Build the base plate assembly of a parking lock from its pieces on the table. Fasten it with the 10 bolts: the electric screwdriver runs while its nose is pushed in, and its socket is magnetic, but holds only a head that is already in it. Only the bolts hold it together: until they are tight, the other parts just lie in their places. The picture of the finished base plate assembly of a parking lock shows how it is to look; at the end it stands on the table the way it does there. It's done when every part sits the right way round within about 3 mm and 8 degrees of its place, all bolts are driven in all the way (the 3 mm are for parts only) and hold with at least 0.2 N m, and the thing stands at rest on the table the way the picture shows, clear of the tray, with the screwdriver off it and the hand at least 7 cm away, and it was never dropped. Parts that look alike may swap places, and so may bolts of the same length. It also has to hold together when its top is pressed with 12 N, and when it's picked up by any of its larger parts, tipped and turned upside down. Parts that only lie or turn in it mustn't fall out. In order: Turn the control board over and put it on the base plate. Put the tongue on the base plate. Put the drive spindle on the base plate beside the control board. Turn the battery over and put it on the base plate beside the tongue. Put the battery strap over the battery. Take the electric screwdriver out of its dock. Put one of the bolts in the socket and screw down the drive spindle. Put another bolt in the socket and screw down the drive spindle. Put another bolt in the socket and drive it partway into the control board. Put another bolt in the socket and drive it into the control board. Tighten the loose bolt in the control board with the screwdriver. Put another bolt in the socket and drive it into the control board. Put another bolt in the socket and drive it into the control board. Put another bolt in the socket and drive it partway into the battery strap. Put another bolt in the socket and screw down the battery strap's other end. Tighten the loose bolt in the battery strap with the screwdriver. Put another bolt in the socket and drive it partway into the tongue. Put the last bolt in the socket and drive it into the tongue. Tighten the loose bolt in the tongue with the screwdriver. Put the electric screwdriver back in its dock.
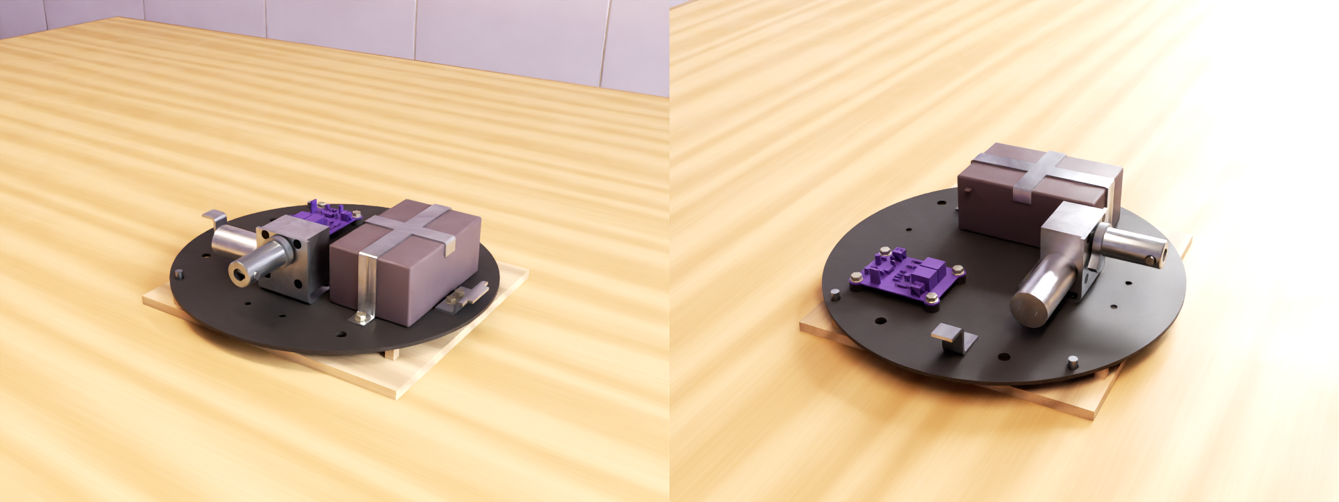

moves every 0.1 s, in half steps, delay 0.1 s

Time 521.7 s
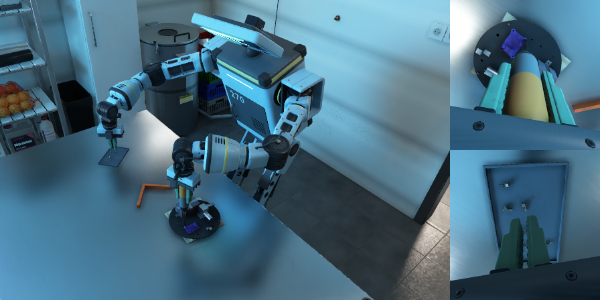C536 R379764599500600500600500501007e424691659 L477730483499600499413500550034e554678492

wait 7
L501498502
hold
L500500500
L498500501
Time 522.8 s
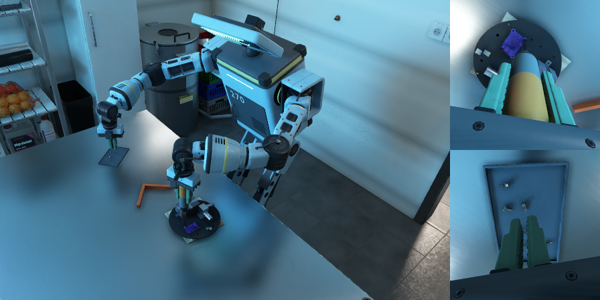C536 R379764599500600500600500501007e424691659 L477730483499600499413500550034e554679492

L498502501
L501502502
L501502502
hold
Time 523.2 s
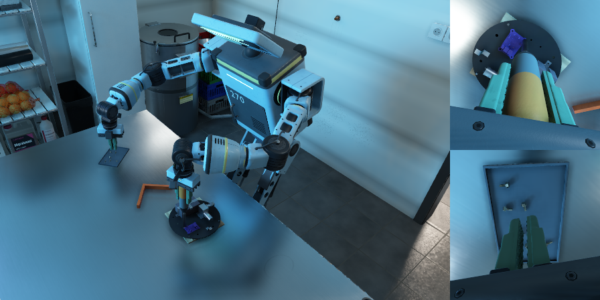C536 R379764599500600500600500501007e424691659 L477731483499600499413500550034e554679492

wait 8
L500498500
L502494499
hold
hold
hold
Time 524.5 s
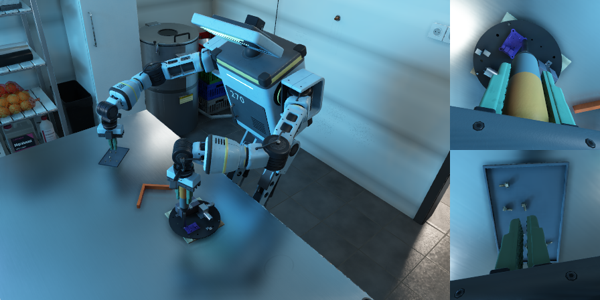C536 R379764599500600500600500501007e424691659 L477730483500600500413500550034e554679492

L500500500
hold
L500500500
hold
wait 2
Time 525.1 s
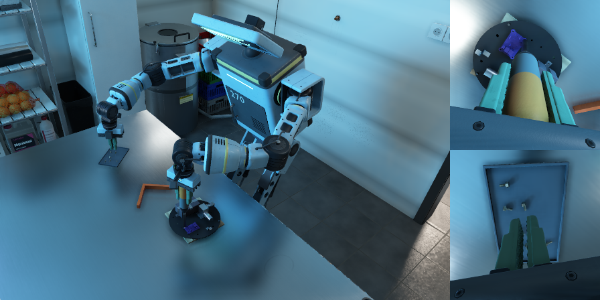C536 R379764599500600500600500501007e424690659 L477731483499600500413500550034e554679492

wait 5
L500500500
L500502500e500494500
L499506498
L499508498
L500510500
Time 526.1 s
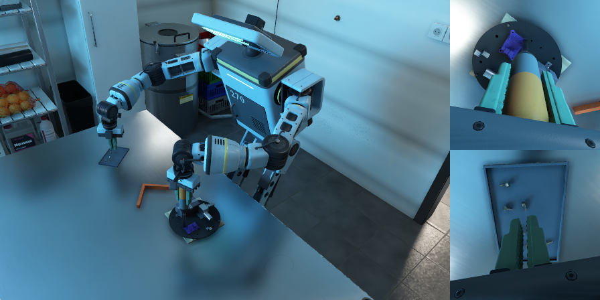C536 R379764599500600500600500501007e425690658 L477731482499600499413500550034e554678493

L500506500
hold
hold
hold
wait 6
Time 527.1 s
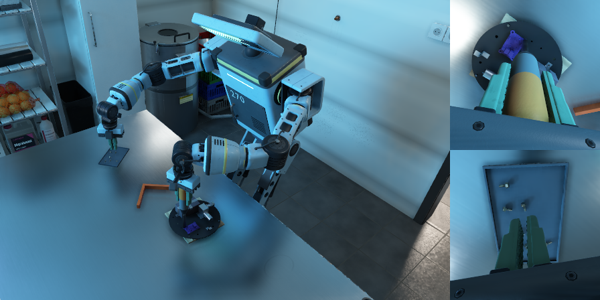C536 R380764599500600500600500501007e425690658 L477732482500600499413500550034e553679493

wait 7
L500506500
L500508500
L502510499
hold
hold
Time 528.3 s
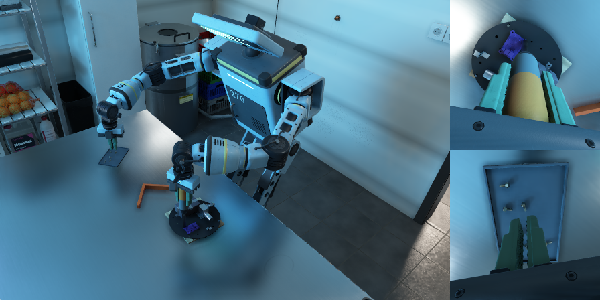C536 R380764599500600500600500501007e425690658 L477733482499600500413500550034e553679493

hold
hold
hold
hold
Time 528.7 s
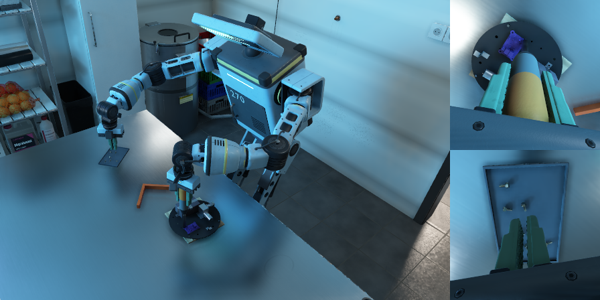C536 R380764599500600500600500501007e425690658 L477733482499600500413500550034e554679493

hold
hold
hold
hold
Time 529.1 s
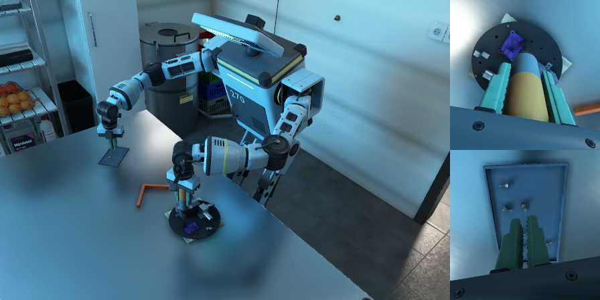C536 R380764599500600500600500501007e425690658 L477733482499600500413500550034e554679493

L500506500
hold
hold
hold
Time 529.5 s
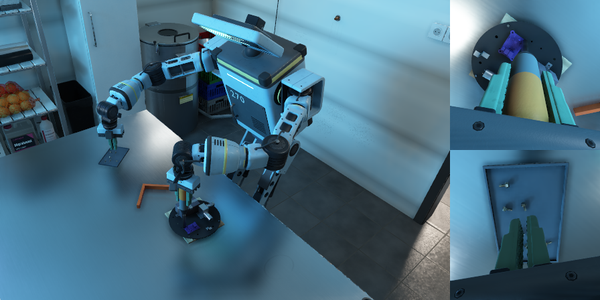C536 R380764599500600500600500501007e425690658 L477733482500600500413500550034e553679493

hold
hold
hold
hold
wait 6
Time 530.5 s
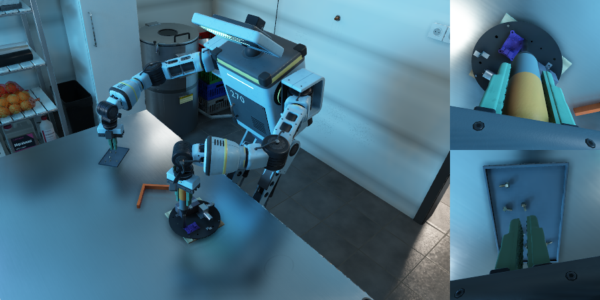C536 R380764599500600500600500501007e425690658 L477733482500600500413500550034e553679493

hold
hold
hold
hold
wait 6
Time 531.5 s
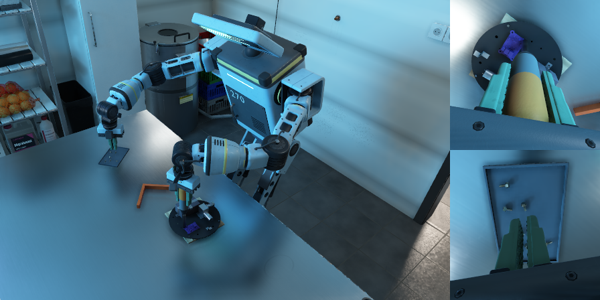C536 R380764599500600500600500501007e425690658 L477733482500600500413500550034e553679493

hold
hold
hold
hold
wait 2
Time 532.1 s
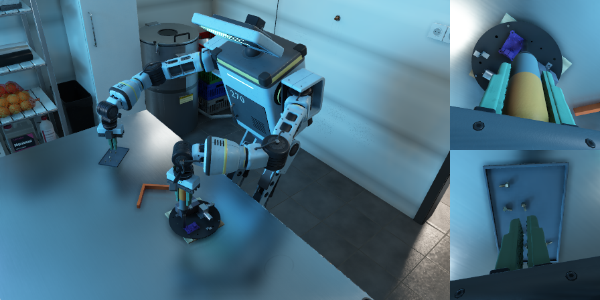C536 R380764599500600500600500501007e425690658 L477733482500600500413500550034e553679493

hold
hold
hold
hold
hold
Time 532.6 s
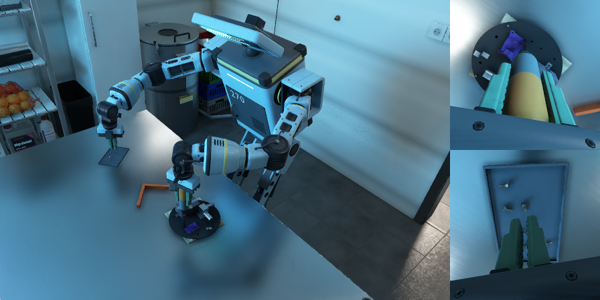C536 R380764599500600500600500501007e425690658 L477733482500600500413500550034e553679493

hold
hold
hold
hold
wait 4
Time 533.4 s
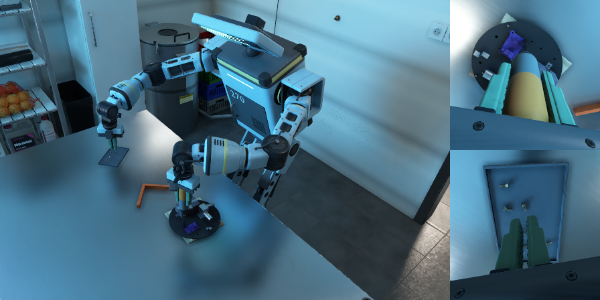C536 R380764599500600500600500501007e425690658 L477733482500600500413500550034e553679493

hold
hold
hold
hold
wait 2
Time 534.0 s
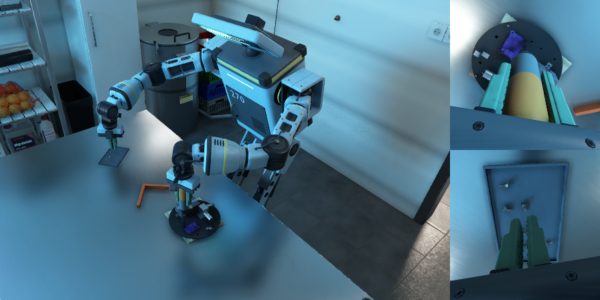C536 R380764599500600500600500501007e425690658 L477733482500600500413500550034e553679493

hold
hold
hold
hold
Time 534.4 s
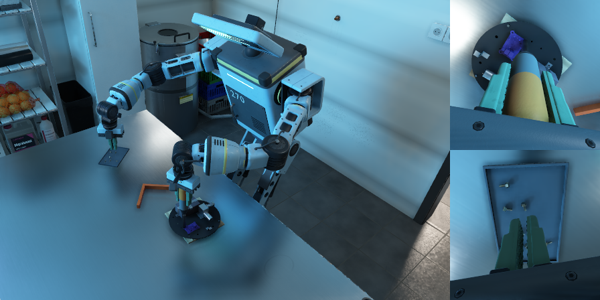C536 R380764599500600500600500501007e425690658 L477733482500600499413500550034e553679493

hold
hold
hold
hold
hold
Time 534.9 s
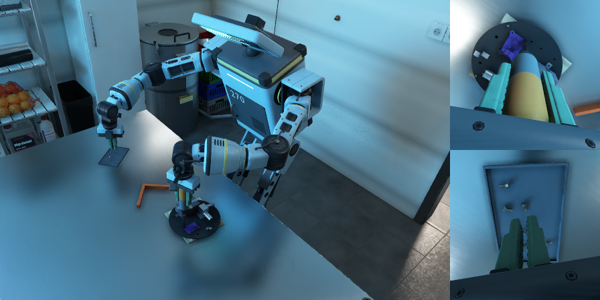C536 R380764599500600500600500501007e425690658 L477733482499600499413500550034e553679493

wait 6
R500504500
R500512500
R500522500500498500500
R500530497
